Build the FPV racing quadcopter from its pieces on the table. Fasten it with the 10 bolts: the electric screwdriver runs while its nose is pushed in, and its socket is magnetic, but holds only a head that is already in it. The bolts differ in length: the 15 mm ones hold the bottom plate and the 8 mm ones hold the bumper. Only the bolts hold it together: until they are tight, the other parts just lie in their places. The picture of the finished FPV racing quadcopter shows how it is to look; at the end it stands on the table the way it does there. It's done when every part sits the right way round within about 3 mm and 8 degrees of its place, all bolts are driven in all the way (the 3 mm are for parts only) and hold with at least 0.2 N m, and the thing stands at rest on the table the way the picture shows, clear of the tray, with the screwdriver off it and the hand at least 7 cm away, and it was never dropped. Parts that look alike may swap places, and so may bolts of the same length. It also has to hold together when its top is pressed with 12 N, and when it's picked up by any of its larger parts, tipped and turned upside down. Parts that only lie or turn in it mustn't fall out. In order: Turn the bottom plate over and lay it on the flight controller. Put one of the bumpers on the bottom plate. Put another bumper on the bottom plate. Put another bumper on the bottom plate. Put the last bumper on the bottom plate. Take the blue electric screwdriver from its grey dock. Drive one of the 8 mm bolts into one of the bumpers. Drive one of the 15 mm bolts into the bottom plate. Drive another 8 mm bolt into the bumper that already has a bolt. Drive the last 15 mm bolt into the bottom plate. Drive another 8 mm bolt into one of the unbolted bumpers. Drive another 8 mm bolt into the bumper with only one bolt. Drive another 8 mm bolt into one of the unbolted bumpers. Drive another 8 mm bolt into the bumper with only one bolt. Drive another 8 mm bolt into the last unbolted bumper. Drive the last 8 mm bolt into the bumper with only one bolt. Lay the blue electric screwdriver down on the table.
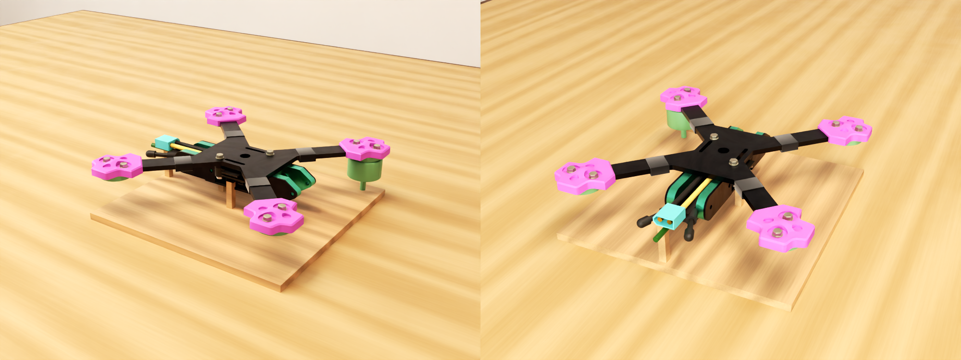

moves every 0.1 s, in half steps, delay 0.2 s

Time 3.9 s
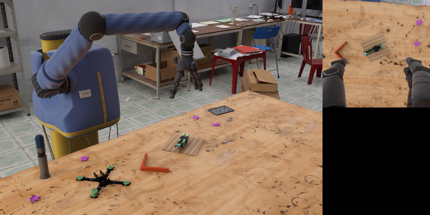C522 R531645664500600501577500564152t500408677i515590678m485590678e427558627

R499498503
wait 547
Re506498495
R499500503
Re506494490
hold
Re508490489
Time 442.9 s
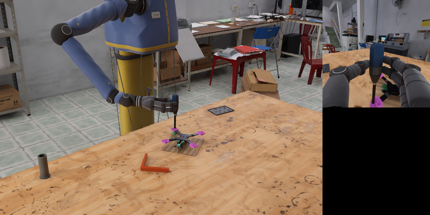C522 R517674690598502480480500402028t500474676i515524678m485524678e368586726

R499504503
hold
hold
hold
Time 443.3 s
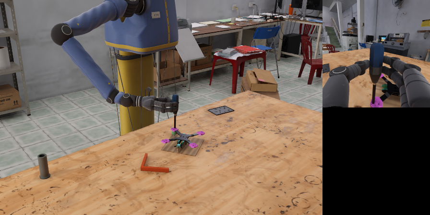C522 R517675690598502480480500402028t500474676i515524678m485524678e368586726

hold
hold
R499504503i500479492m500479492
Ri500480493
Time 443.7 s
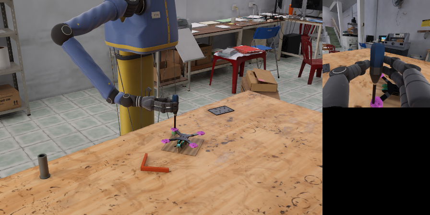C522 R517675690598502481481500402028t500474676i515524678m485524678e368586726

Ri500481493m500481493
hold
hold
hold
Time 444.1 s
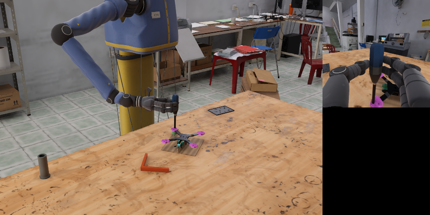C522 R517675690598502480480500402028t500473676i515524678m485524678e368586726

hold
hold
R505498502503502505500
R513492500503502512500
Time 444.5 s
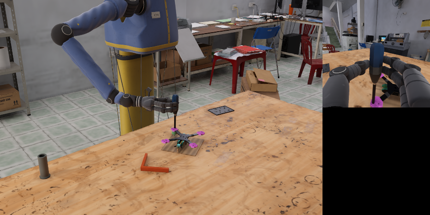C522 R517675690598502480480500402028t500473676i515524678m485524678e368586726

R524490499503500521500
R534492497505500529500
R541492493507500532500
R546496494508500536500
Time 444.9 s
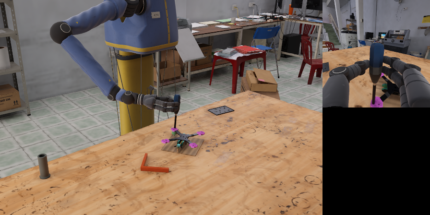C522 R521674689597512480480500402028t500473676i515524678m485524678e366581726

R546500494507498537500
R540500492507498537500
R535494494505500529500
R528486498503500521500
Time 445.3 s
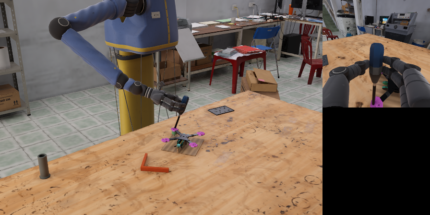C522 R530675687591537482480500402028t500473676i515524678m485524678e367576724

R522476500502500513500
R521464497
R515470499
hold
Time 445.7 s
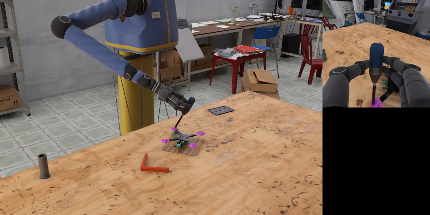C522 R536672686585549482480500402028t500473676i515524678m485524678e370574722

hold
R498496501
hold
hold
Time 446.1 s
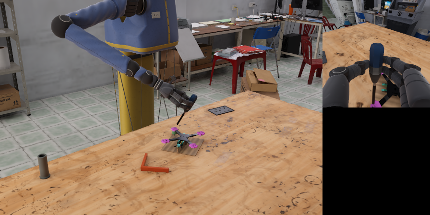C522 R537671685585549482480500402028t500473676i515524678m485524678e370574722

hold
hold
hold
hold
hold
hold
hold
hold
hold
hold
hold
hold
hold
hold
hold
hold
hold
hold
hold
hold
hold
hold
hold
hold
hold
hold
hold
hold
hold
hold
hold
hold
hold
hold
hold
hold
hold
hold
hold
hold
hold
hold
hold
hold
Rt500523491
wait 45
R501490506
R503478507
R511472513
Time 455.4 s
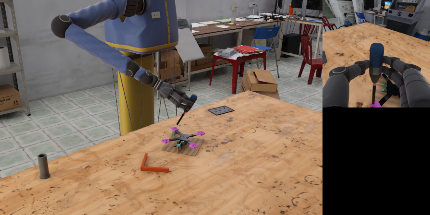C522 R537671685585549482480500402028t500473676i515524678m485524678e370574722

R521476525501498502500e510494493
R526484532501492502500
R522488523500482504500
R517494516500470509500
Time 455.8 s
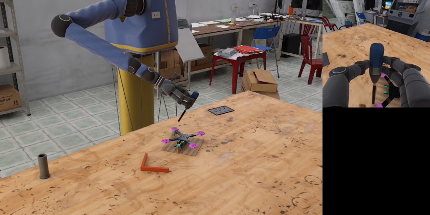C522 R541667689585550485482501402028t500473676i515524678m485524678e372573721

R522494518502456513500
R531498523500444518500
R537500526496432520500e594486450
R541500529494428520500
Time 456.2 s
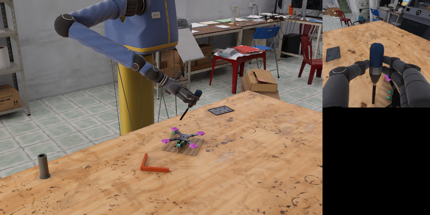C522 R545667694582557509511500401028t500473676i515524678m485524678e379572717

R542498531493428521500
R541498534490428520500
R540498532487428519500e668474452
R537498531486428518500e673490463
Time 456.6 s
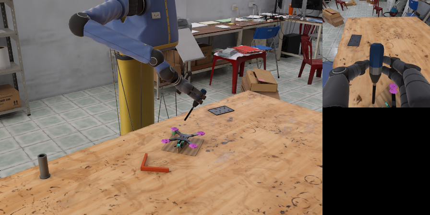C522 R554669701556569546564500423028t500473676i515524678m485524678e405567706

R539500535485430514500
R538504537484432512500
R539500535485434510500
R539502535486434507500
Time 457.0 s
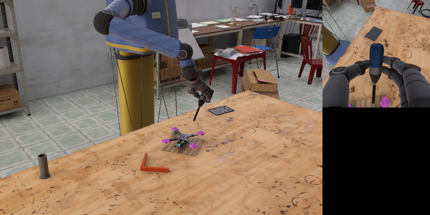C522 R561670708524578558592500462028t500473676i515524678m485524678e438562700

R536502534489434505500
R534502533495434503500
R534502533496436502500
R534502534498436501500
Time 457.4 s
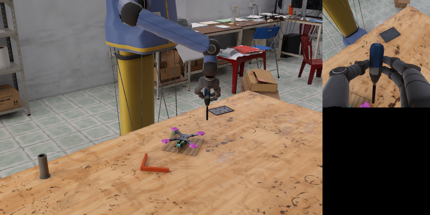C522 R567671713500581558600499502028t500473676i515524678m485524678e472553702

R533502537499436503500e675464564
R533502535499438503500
R533502535496438502500
R533502535498436501500
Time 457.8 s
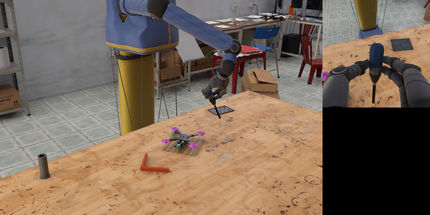C522 R573673720475581553590499545028t500473676i515524678m485524678e504545713

R531508536498432501500e649480597
R533510537498430501500
R534508539496426502500
R536510543498422501500
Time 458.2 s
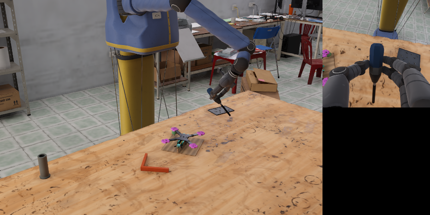C522 R580675726454582535559498581028t500473676i515524678m485524678e532539731

R539506544497422499500
R537506544497422499500e576492583
R536504543497422499500e559496572
R533504542498422501500
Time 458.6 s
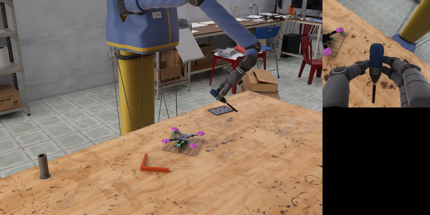C522 R587677734443582505508499600028t500473676i515524678m485524678e550535749

R533504542498422501500
R536502543499422498500e529486542
R535504545499422498500
R532502543499422498500e510494515
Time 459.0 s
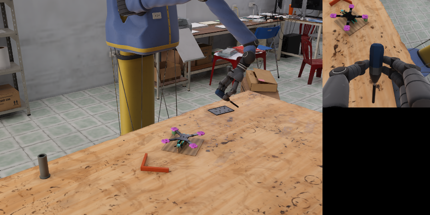C522 R595679742451582471447499585028t500473676i515524678m485524678e559531761

R532502543500422500500e506494513
R531506541500424500500e498500496
R533506540499424498500e495502489
R532508538501424497500e483514468
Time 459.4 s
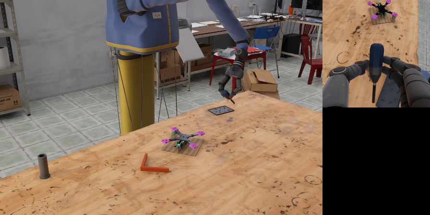C522 R602681748471582451413499549028t500473676i515524678m485524678e560528764

R531508536502424499500e471524449
R527510533500424500500e462528440
R528510535499422498500e454532431
R528508540501422497500e440542418
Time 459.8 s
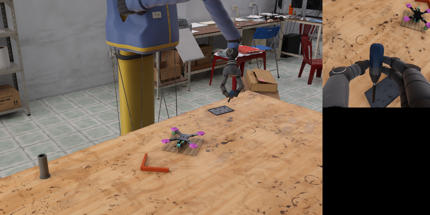C522 R610683755501583444400498495028t500473676i515524678m485524678e555531756

R530502539501424497500e425550405
R526506536502426499500
R525508533502428499500
R526506530501432497500
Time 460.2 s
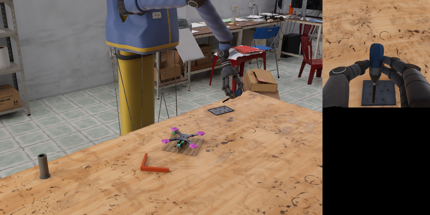C522 R618686763534583456422498437028t500473676i515524677m485524678e543538741

R523508529503436496500e425514432
R521508525504440498500e410542419
R517508521504448498500e409562422
R511508514504460498500e420566436
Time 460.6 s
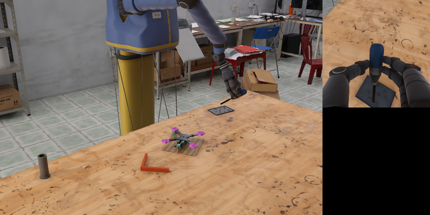C522 R623688770550583475457499410028t500473676i515524677m485524678e530540729

R508508516504472498500e441560455
R509508518504484498500e463550474
R502514519502490499500
R496514515
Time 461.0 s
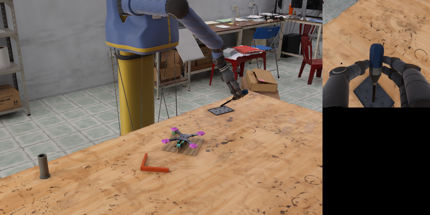C522 R625691773554583485473500404028t500473676i515524677m485524678e519551720

R491512509
hold
hold
hold
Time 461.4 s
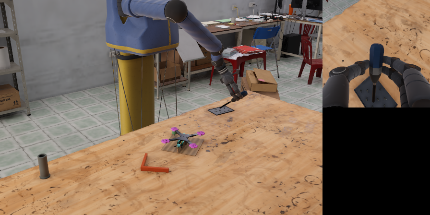C522 R624694775554583487475500403028t500473676i515524677m485524678e518554720

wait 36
Ri500482494
hold
hold
hold
hold
hold
hold
hold
hold
hold
hold
hold
hold
hold
hold
hold
hold
hold
hold
hold
hold
hold
hold
hold
hold
hold
hold
hold
hold
hold
hold
hold
hold
R496500506499500503500
R494506510501500506500
R491508509501500506500
